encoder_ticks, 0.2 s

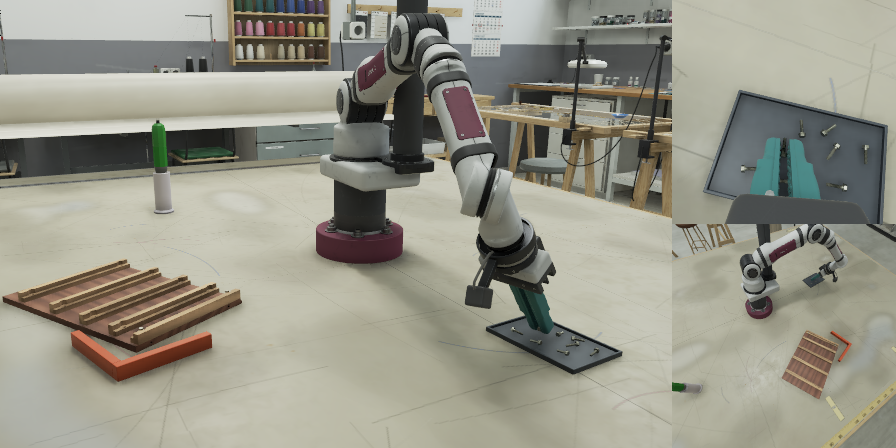R joints -78 64 69 11 81 -159, -29 461 26, -56 -15 -81, -25 97 0, 6. Camera 574 1058 379, -43 -87 -26, -90 44 0
1164,2778,2834,2170,2974,240,6

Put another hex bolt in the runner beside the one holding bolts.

1175,2749,2841,2127,3004,267,0
